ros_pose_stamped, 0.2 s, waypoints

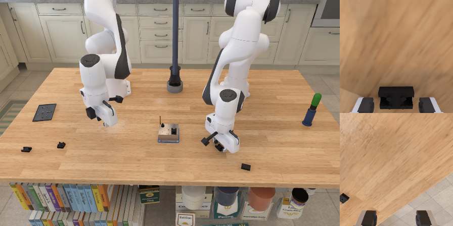R 558 -299 191, 0 0 -100, 71 71 0, 44. L 516 215 21, 0 0 -100, -85 -53 0, 50. Camera 1416 6 894, -79 -2 -61, -2 100 0
right_pose: {position: {x: 0.5577, y: -0.2988, z: 0.1910}, orientation: {x: -0.383, y: -0.924, z: 0.001, w: 0.002}}
right_gripper: {position: 0.0435}
left_pose: {position: {x: 0.5160, y: 0.2153, z: 0.0212}, orientation: {x: 0.875, y: -0.485, z: -0.001, w: 0.002}}
left_gripper: {position: 0.0500}

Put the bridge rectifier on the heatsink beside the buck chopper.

right_pose: {position: {x: 0.5577, y: -0.2991, z: 0.1909}, orientation: {x: -0.384, y: -0.923, z: 0.002, w: 0.002}}
left_pose: {position: {x: 0.5153, y: 0.2153, z: 0.0154}, orientation: {x: 0.875, y: -0.485, z: 0.000, w: 0.002}}
